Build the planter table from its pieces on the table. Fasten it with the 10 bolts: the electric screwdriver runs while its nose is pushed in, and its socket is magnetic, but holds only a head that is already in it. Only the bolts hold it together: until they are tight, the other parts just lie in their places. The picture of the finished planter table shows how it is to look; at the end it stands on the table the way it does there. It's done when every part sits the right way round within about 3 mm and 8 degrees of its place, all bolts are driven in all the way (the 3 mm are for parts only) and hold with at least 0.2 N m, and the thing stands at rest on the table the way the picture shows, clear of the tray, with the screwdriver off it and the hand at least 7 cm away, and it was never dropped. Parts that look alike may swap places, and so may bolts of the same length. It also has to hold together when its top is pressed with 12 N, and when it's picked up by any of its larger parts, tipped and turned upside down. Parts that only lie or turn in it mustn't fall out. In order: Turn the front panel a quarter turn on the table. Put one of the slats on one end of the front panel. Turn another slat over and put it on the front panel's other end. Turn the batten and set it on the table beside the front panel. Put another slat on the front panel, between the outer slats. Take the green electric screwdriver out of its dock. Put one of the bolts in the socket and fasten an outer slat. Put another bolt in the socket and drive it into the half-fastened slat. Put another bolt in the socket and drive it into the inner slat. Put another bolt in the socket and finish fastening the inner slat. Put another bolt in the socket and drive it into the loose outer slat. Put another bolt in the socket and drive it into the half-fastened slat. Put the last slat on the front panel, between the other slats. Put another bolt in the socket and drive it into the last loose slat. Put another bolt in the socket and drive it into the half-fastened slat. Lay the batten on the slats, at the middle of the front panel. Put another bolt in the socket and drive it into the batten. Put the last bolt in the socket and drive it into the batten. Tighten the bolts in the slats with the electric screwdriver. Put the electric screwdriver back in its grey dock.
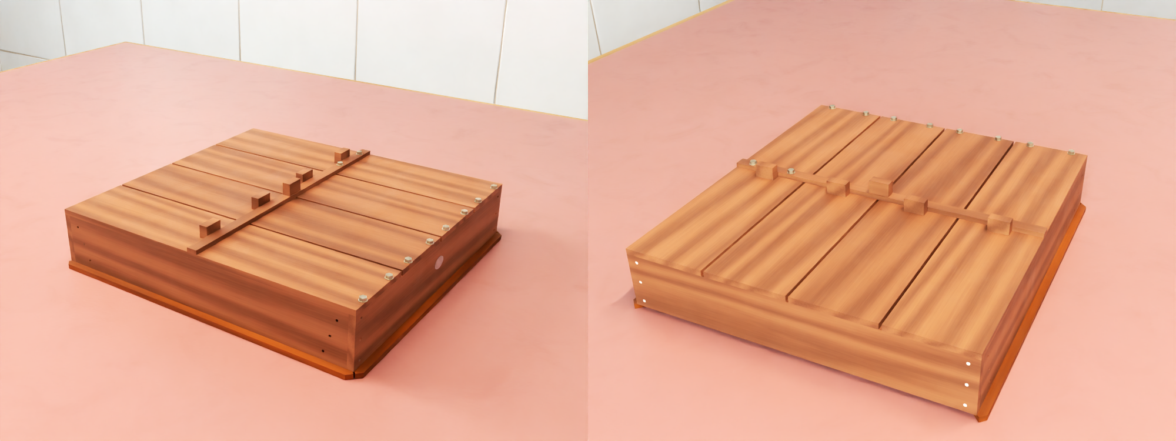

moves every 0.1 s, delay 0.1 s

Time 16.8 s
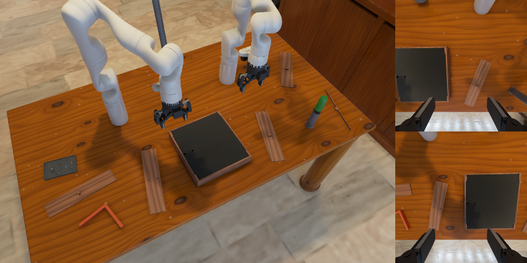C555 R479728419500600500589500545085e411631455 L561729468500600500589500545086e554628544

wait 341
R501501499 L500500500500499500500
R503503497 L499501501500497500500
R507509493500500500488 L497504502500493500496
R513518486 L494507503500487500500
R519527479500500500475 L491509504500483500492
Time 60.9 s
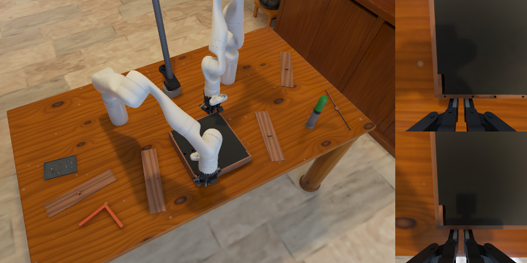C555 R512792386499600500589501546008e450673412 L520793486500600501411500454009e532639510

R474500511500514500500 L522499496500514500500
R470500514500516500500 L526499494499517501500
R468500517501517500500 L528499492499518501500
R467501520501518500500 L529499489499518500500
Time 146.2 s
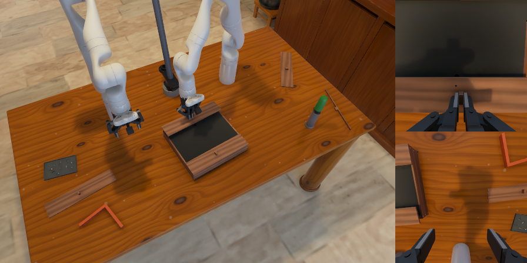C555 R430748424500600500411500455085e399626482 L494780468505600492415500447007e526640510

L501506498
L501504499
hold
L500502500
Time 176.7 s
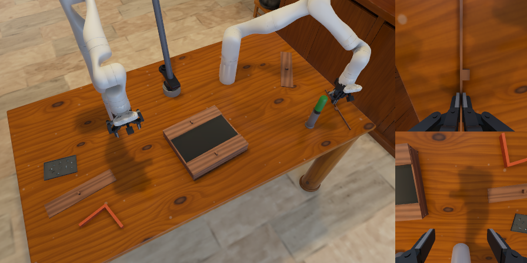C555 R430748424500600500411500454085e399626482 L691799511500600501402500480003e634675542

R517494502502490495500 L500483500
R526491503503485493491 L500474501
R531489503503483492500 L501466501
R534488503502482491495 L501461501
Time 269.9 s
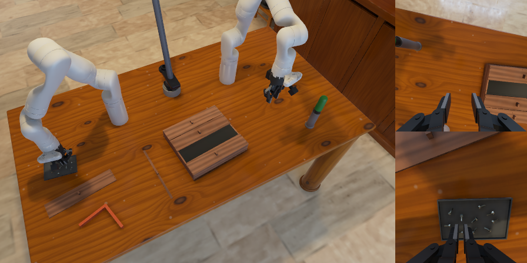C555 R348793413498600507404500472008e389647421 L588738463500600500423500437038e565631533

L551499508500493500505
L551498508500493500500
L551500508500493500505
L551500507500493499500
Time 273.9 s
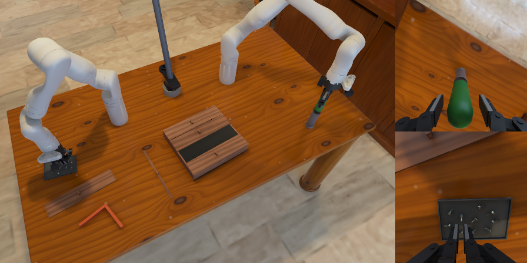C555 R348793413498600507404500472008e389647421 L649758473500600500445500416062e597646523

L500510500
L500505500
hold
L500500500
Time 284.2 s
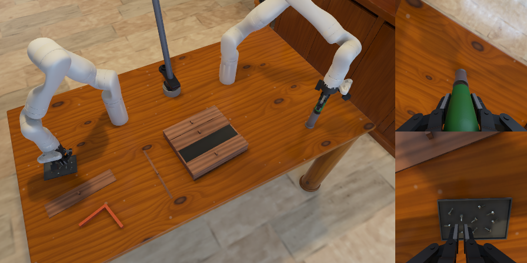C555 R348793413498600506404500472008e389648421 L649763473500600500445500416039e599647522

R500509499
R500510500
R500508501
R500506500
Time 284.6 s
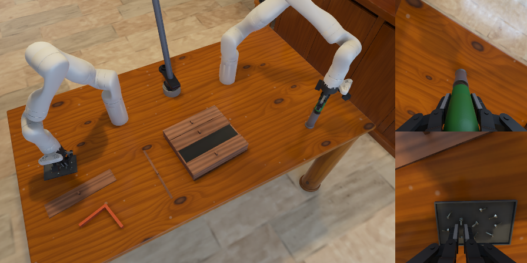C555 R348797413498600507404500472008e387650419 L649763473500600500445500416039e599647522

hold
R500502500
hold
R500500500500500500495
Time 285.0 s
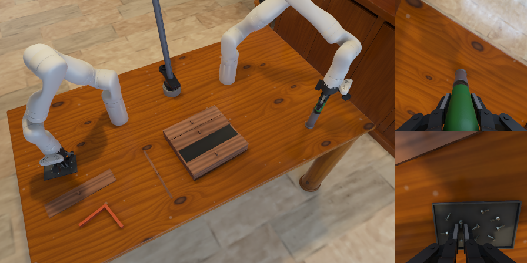C555 R347799413498600507404500472008e386650418 L649763473500600500445500416039e599647522

hold
hold
hold
hold
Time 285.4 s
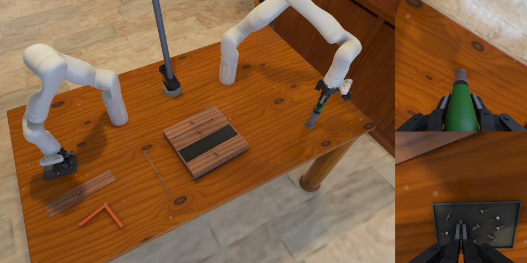C555 R347799413498600507404500472002e386650418 L649763473500600500445500416039e599647522

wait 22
R500499500
R500497500 L500499500
R500491500 L501495500
R501482500 L501488500
R505476497501498499500 L501478500
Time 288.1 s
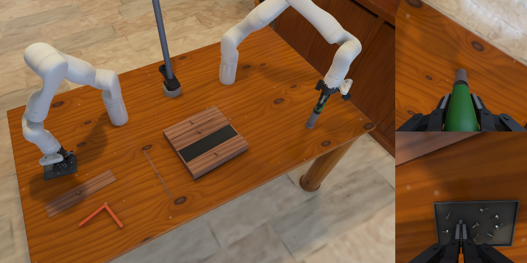C555 R348797413498600506404500472002e387649419 L649763473500600500445500416039e599647522

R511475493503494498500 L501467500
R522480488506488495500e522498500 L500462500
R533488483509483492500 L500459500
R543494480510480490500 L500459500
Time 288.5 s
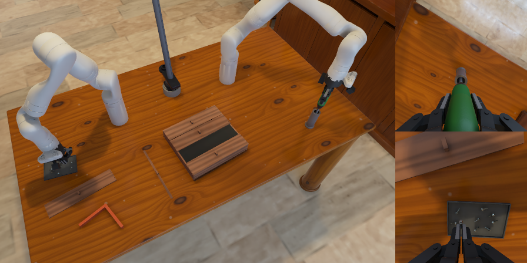C555 R353787410501600510407505464002e395645424 L649751473500600500445500416039e595644525

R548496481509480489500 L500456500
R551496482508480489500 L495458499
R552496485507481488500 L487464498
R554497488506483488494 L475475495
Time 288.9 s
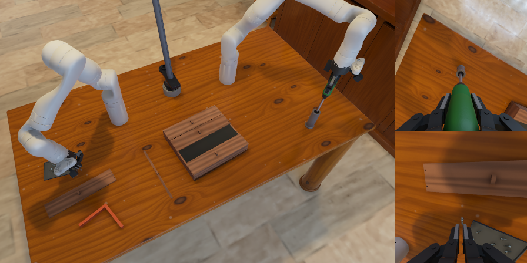C555 R372784402511596524423523440006e401648419 L648732473500600500445500416039e591641527

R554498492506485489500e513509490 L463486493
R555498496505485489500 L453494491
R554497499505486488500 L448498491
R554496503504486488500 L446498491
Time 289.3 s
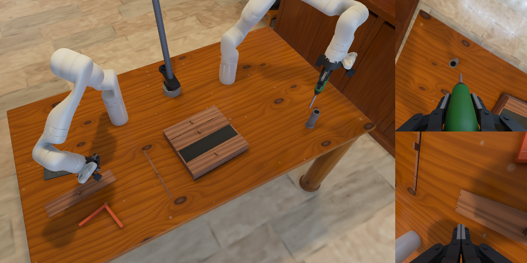C555 R395782398518592536445540427000e407652415 L633726471500600500445500416039e582636530

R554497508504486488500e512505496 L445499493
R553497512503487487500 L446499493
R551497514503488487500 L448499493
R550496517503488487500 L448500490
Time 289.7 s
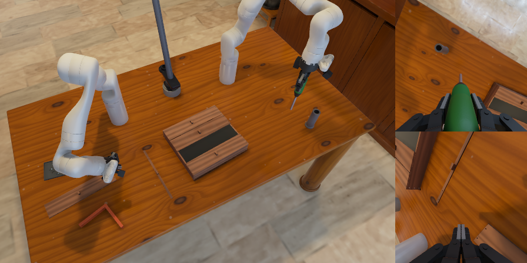C555 R418781400526585545469552420000e411653414 L610726467500600500445500416039e569632534

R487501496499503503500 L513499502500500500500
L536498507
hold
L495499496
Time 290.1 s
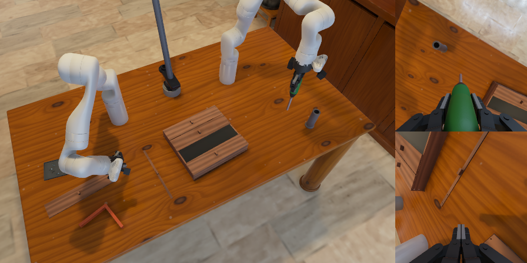C555 R419781401526585546471552420000e410653414 L609726468500600500446500416039e569631534

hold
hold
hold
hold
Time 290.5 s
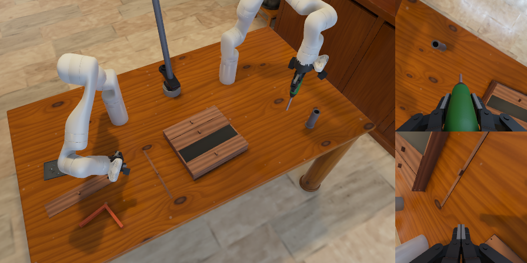C555 R421781401526585546472552420000e411653414 L607726467500600500445500416039e568631534

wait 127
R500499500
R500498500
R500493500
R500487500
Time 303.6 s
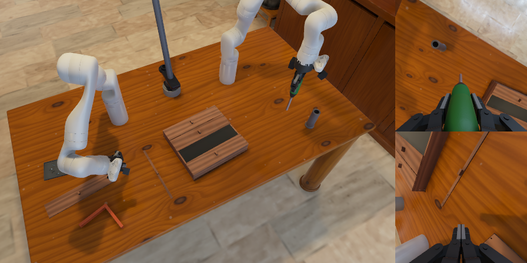C555 R420780401526585546472552420000e411653414 L607726467500600500445500416039e568631534

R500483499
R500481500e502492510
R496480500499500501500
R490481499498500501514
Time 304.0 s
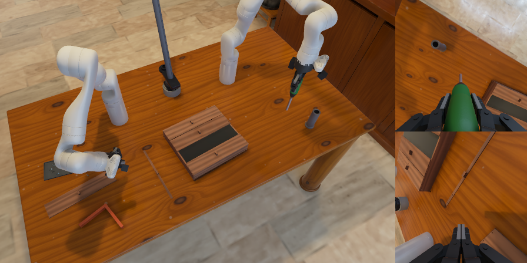C555 R420772401526585546472552419000e411650418 L607726467500600500445500416039e568631534

R479491497495500503506
R467502495491500505507
R458510495489500506500
R453514496487500507500
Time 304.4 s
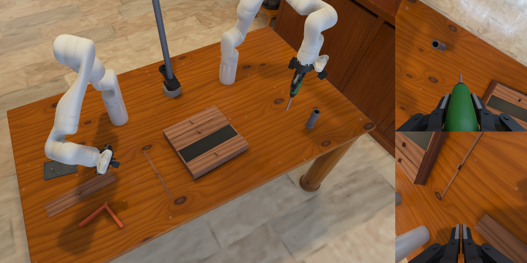C555 R409770400521590537469542415004e409645425 L607726467500600500445500416039e568631534

R452517499487500508500
R452516501487500508504
R453516504487500508500e491491515
R453514506486500508503
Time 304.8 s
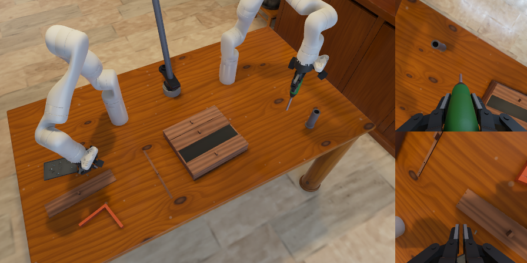C555 R389777400511597519466522409006e403641430 L607726467500600500445500416039e568631534

R458514507488500507500
R463513506489500507500
R475510505492500505500
R487504502495500503500
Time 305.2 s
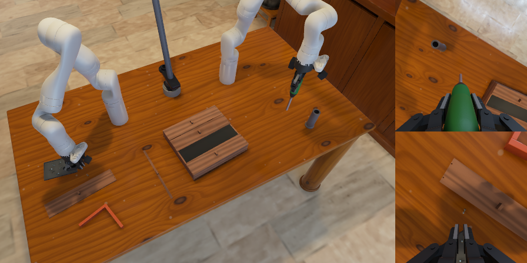C555 R371784403502600503464504407007e397638435 L607726467500600500445500416039e568631534

R496501500
hold
hold
R500500500
hold
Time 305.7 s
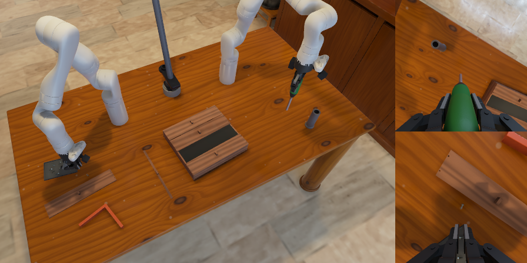C555 R369784403500600500464500407007e395638436 L607726467500600500445500416039e568631534

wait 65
R500501500500501500500
R501502499500503501500
R504505499501507502500
R508510497502514503500
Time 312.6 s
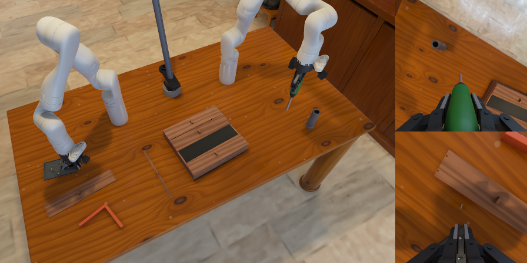C555 R370785403499600500461500408007e396638435 L607726467500600500445500416039e568631534

R509516497503517504500
R507519497502512504500
R504518498501507502500
R502513499500503501500
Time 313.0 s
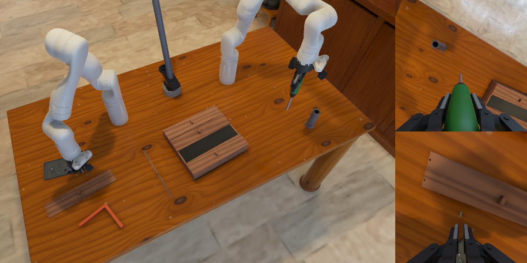C555 R373792401495600504444501417007e403643427 L607726467500600500445500416039e568631534

R500507500
hold
R500500500
hold
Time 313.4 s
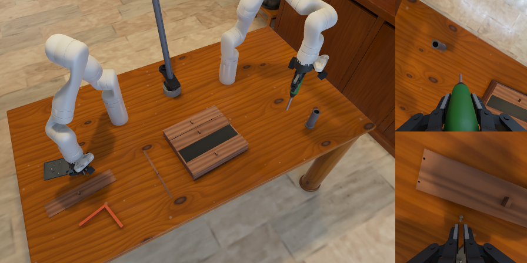C555 R373794401494600504443500418007e403645424 L607726467500600500445500416039e568631534

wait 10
R500501500
R500503500
R500506500
R500508500
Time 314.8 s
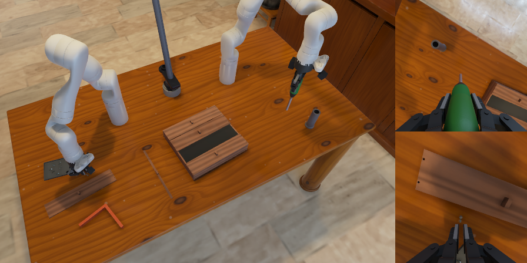C555 R373795401494600504443500418007e403645423 L607726467500600500445500416039e568631534

R500510500
R500509500
R500506500e500504495
R500503500
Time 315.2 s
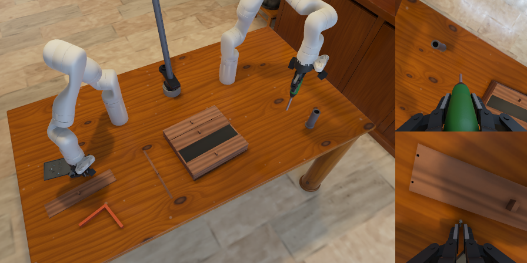C555 R373799401494600504443500418007e401647420 L607726467500600500445500416039e568631534

hold
R500501500
R500501500500500500495
R500501500500500500492
hold
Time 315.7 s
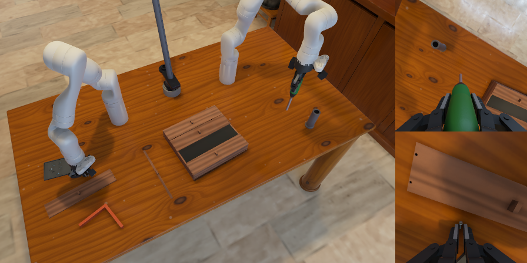C555 R373799401494600504443500418007e402648420 L607726467500600500445500416039e568631534

hold
hold
hold
hold
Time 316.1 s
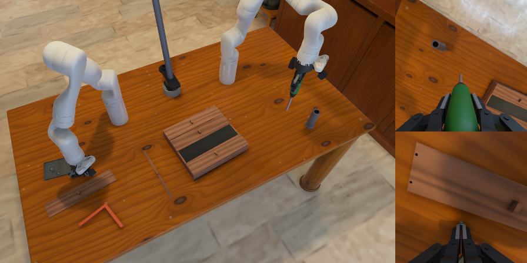C555 R373799401494600504443500418002e401648420 L607726467500600500445500416039e568631534

hold
hold
hold
hold
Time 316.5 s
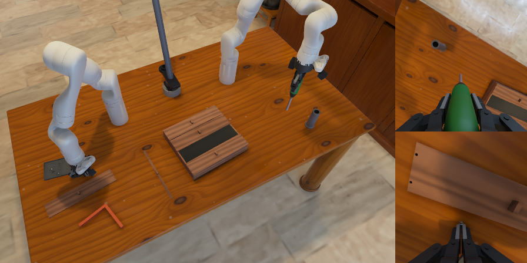C555 R373799401494600504443500418002e401648420 L607726467500600500445500416039e568631534

hold
hold
hold
hold
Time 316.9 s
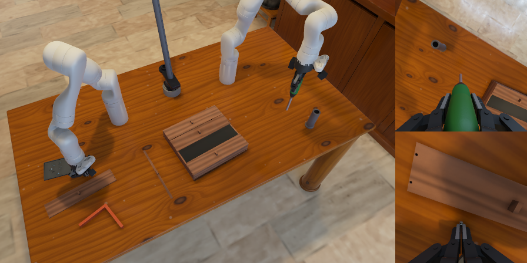C555 R373799401494600504443500418002e401648420 L607726467500600500445500416039e568631534

hold
hold
hold
hold
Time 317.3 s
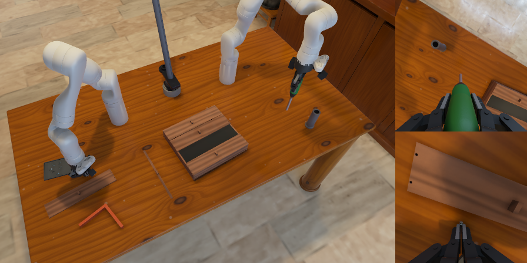C555 R373799401494600504443500418002e401648420 L607726467500600500445500416039e568631534

hold
hold
hold
hold
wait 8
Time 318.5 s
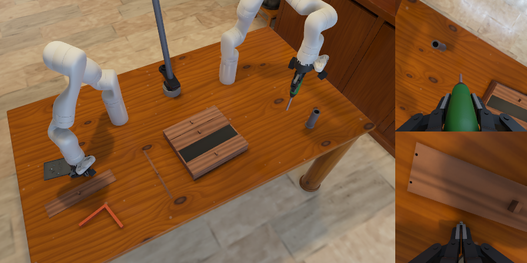C555 R373799401494600504443500418002e401648420 L607726467500600500445500416039e568631534

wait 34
R500499500 L498499500
R499497500 L495499499
R500489500 L484498496
R501479500 L471498492
